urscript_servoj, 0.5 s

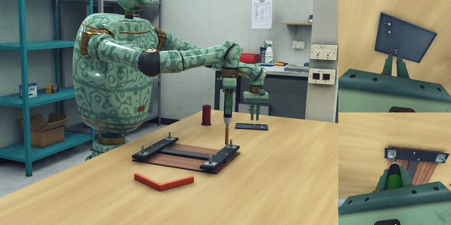R joints 90 22 -73 69 118 -122 67, 602 -147 170, 0 0 -100, 34 -94 0, 30. L joints 72 51 -72 76 104 -98 164, 555 380 39, 1 -1 -100, -94 -35 0, 13. Torso joints 273. Base. Camera 1163 -1779 502, -43 88 -20, 90 44 2
servoj([1.5631, 0.3766, -1.2760, 1.2102, 2.0609, -2.1235, 1.1721]) # right
rq_move(186) # right
servoj([1.2557, 0.8930, -1.2496, 1.3311, 1.8155, -1.7100, 2.8556]) # left
rq_move(225) # left
set_torso([0.273])
set_base([0.000, 0.000, 0.0000])

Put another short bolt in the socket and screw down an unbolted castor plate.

servoj([1.5524, 0.3736, -1.2749, 1.2053, 2.0442, -2.1122, 1.1625]) # right
rq_move(254) # right
